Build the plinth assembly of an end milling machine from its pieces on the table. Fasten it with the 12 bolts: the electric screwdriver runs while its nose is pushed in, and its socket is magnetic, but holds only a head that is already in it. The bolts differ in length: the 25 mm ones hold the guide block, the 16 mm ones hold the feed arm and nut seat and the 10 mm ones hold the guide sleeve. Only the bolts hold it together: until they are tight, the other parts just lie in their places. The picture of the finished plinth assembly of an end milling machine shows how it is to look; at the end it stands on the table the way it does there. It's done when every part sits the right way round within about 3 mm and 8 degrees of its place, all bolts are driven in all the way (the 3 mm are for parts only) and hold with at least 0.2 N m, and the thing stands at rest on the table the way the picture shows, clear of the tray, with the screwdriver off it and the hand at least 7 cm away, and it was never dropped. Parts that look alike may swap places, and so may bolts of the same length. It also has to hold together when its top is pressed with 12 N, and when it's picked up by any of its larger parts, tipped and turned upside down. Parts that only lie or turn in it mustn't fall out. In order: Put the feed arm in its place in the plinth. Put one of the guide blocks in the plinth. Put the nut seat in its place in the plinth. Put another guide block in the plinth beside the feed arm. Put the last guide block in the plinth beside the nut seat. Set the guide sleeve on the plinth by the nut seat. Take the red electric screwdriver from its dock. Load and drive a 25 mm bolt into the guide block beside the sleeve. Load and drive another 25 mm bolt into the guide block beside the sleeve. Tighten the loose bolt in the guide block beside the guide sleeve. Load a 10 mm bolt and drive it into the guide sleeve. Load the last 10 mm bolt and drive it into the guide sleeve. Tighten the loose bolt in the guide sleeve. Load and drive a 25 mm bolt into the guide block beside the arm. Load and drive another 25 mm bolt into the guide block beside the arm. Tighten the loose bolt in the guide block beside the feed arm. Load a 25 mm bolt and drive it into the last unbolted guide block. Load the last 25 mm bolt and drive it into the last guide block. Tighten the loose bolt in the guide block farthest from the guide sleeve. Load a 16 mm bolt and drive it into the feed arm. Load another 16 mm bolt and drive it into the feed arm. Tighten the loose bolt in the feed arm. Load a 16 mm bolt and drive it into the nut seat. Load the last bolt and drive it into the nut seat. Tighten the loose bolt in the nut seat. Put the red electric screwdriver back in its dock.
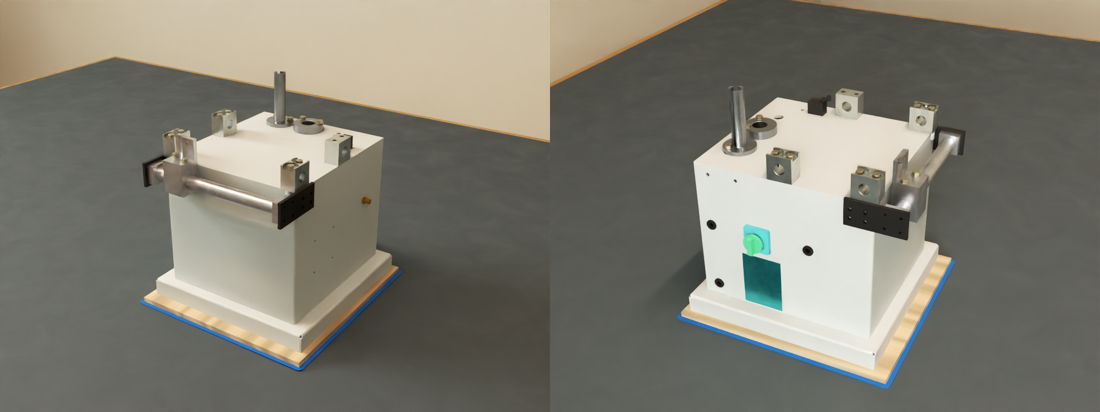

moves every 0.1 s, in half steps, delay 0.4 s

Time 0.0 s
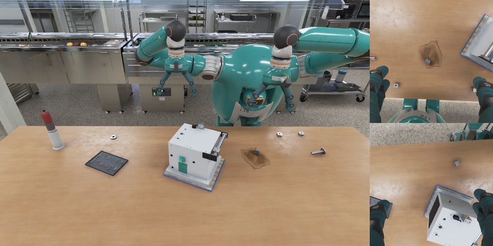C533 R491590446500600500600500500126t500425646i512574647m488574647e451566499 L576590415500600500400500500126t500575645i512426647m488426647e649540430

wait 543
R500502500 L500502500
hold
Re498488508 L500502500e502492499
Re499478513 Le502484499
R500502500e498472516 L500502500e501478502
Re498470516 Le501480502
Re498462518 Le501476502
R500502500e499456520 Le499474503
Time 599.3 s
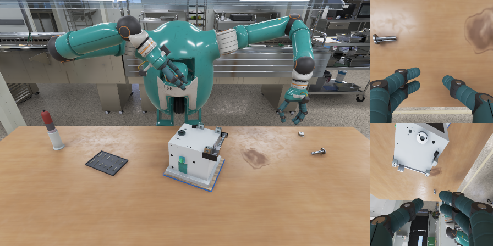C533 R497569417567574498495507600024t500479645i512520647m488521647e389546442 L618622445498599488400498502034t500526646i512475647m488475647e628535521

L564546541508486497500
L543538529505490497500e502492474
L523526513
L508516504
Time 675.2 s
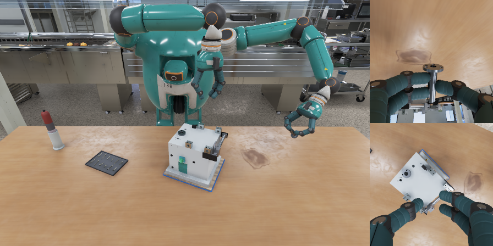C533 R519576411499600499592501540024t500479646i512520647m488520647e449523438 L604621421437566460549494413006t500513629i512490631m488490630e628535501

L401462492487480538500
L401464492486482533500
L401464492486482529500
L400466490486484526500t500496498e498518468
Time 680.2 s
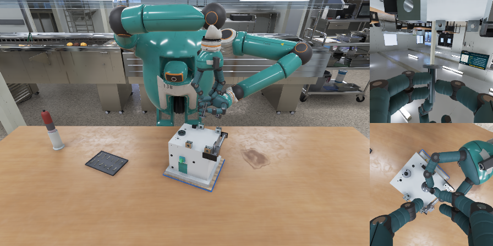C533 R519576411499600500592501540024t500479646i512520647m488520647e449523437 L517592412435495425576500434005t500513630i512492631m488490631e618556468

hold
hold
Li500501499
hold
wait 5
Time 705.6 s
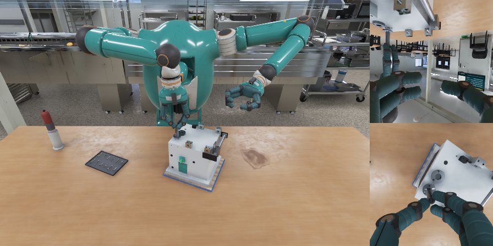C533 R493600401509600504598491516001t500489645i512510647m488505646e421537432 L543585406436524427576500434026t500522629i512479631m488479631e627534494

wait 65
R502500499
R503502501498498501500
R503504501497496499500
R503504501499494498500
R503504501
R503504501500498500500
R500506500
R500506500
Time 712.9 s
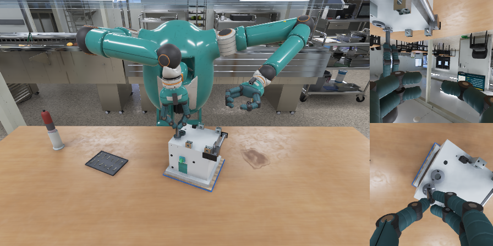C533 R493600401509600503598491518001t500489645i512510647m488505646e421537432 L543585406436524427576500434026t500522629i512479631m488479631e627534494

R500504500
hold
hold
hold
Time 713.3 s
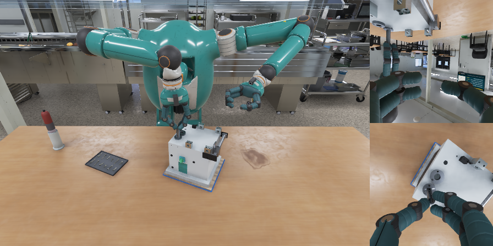C533 R494601401509600503598491519001t500489645i512510647m488505646e421538432 L543585406436524427576500434026t500522629i512479631m488479631e627534494

hold
hold
hold
hold
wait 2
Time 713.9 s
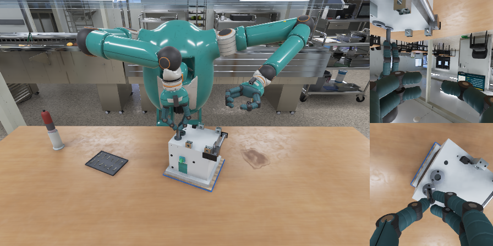C533 R494602401509600503598491519001t500489645i512510647m488505646e421538432 L543585406436524427576500434026t500522629i512479631m488479631e627534494

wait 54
Rt500505498
hold
hold
Rt500504498
hold
hold
hold
Rt500502499i500496499
Rt500501500i500499500
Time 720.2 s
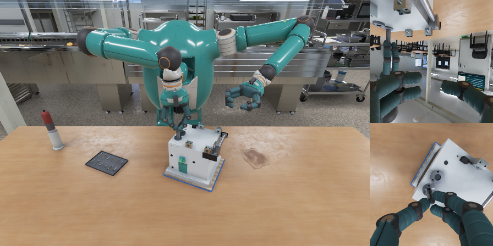C533 R494602401509600503598491519001t500490645i512510647m488505646e421538432 L543585406436524427576500434026t500522629i512479631m488479631e627534494

Rt500499500i500501500m500502500
Rt500497500i500503500m500503500
Rt500496500i500504499m500505500
Rt500492500i500508499m500509500
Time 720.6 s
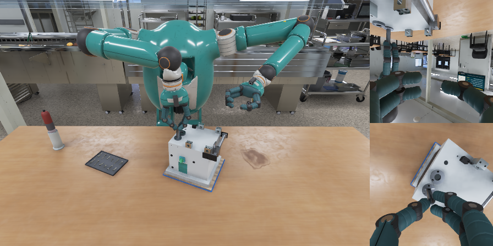C533 R494602401509600503598491519002t500489645i512511648m488505646e421538432 L543585406436524427576500434026t500522629i512479631m488479631e627534494

Ri500506499m500509501
Rt500496500m500507501
Rt500499500i500501500m500504501
hold
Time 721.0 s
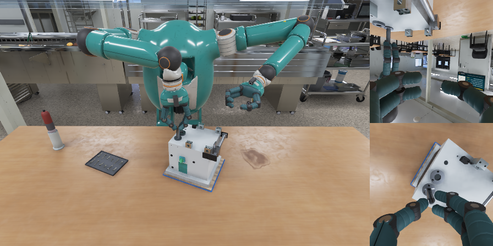C533 R494602401509600503598491519010t500485645i512515647m488510645e421538432 L543585406436524427576500434026t500522629i512479631m488479631e627534494

hold
Rm500501500
hold
hold
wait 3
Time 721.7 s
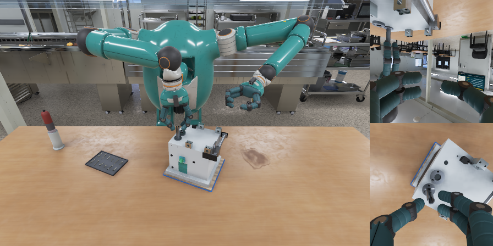C533 R494602401509600503598491519020t500481645i512518647m488518646e421538432 L543585406436524427576500434026t500522629i512479631m488479631e627534494

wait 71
R500496500
R500488500
R502476499
R502466499
R500460500
R498458501
R498464501
R498474501
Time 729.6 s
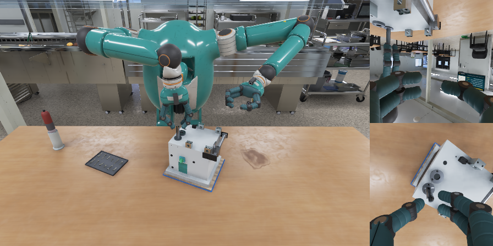C533 R494598401509600503598491519020t500481645i512518647m488518646e421536432 L543585406436524427576500434026t500522629i512479631m488479631e627534494

R498486501
hold
hold
hold
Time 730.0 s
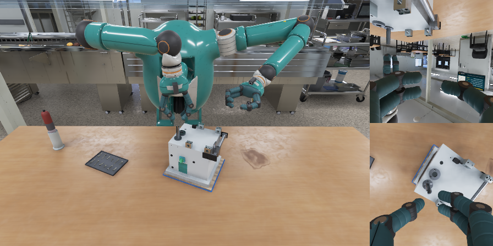C533 R494591401509600503598491519020t500481645i512518647m488518646e421532433 L543585406436524427576500434026t500522629i512479631m488479631e627534494

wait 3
B500499500
B501496500
R500500500 B501491500
B502487500
B502482500
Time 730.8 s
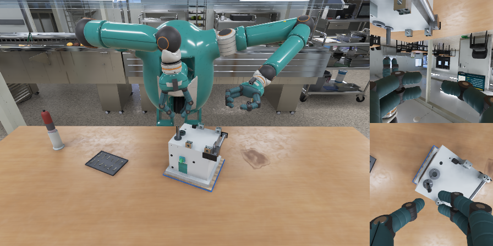C533 R493589401509600503598491519020t500481645i512518647m488518646e421532433 L543585406436524427576500434026t500522629i512479631m488479631e627534494

B503478500
B503475500
B504472500
B504469500
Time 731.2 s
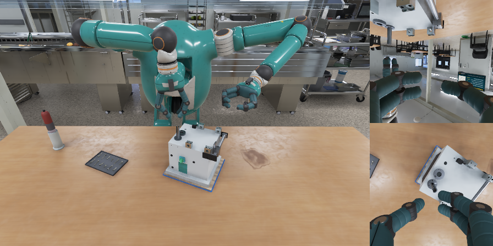C533 R488589400509600503598491519020t500481645i512518647m488518646e416532433 L538585405436524427576500434026t500522629i512479631m488479631e621534494

B504467500
B504465500
B505463500
B505462500
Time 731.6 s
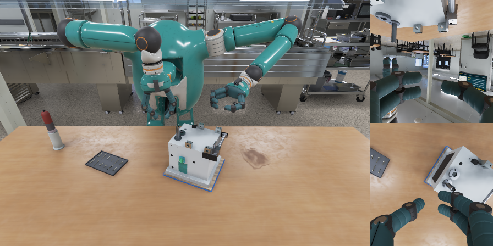C533 R476589399509600503598491519020t500481645i512518647m488518646e404532431 L526585404436524427576500434026t500522629i512479631m488479631e609534492

B505462500
B505462500
B505463500
B505464500
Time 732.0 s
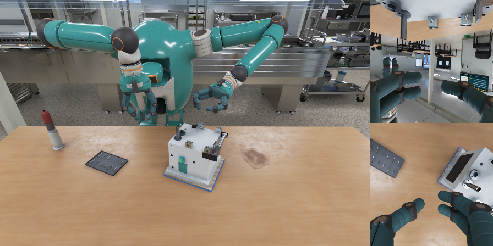C533 R460589397509600503598491519020t500481645i512518647m488518646e388532429 L510585402436524427576500434026t500522629i512479631m488479631e594534490

B505465500
B504467500
B504470500
B503473500
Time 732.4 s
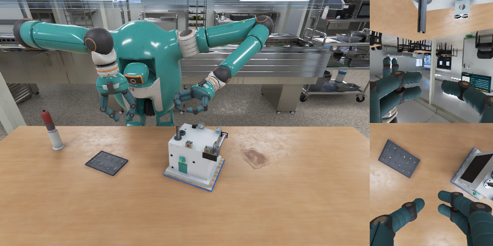C533 R444589395509600503598491519020t500481645i512518647m488518646e372532427 L494585400436524427576500434026t500522629i512479631m488479631e577534488

B503476500
B503480500
B502484500
B501488500
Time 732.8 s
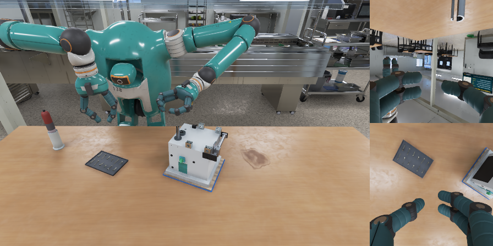C533 R431589393509600503598491519020t500481645i512518647m488518646e359532425 L480585398436524427576500434026t500522629i512479631m488479631e564534486

B501492500
hold
hold
hold
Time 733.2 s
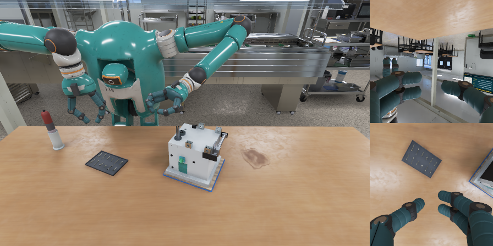C533 R423589392509600503598491519020t500481645i512518647m488518646e351532424 L473585397436524427576500435026t500522629i512479631m488479631e557534486

hold
hold
hold
hold
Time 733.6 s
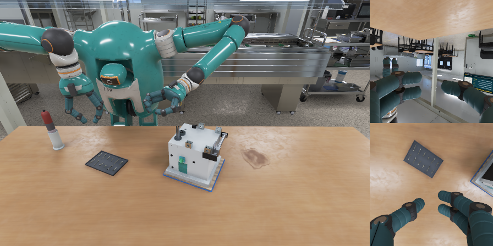C533 R423589392509600503598491519020t500481645i512518647m488518646e351532424 L473585397436524427576500435026t500522629i512479631m488479631e556534485

hold
hold
hold
hold
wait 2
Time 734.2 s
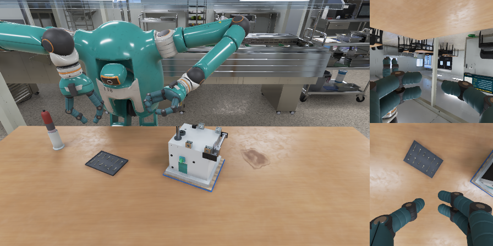C533 R423589392509600503598491519020t500481645i512518647m488518646e351532424 L472585397436524427576500434026t500522629i512479631m488479631e556534485

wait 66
Rt500498501i500502501m500503501
Rt500484505i500516504m500516504
Rt500464505i500533504m500532504
Rt500454501i500548500m500547501
Rt500461496i500538497m500538497
Ri500526495m500527495
Rt500487495m500513496
Rt500493498i500506498
hold
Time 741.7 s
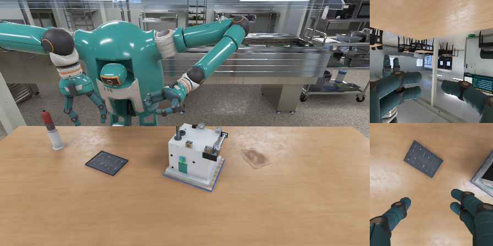C533 R423589392509600503598491519096t500442651i512556651m488555651e351532424 L472585397436524427576500434026t500522629i512479631m488479631e556534485

Rt500499500
Rt500501500
hold
Rt500501500
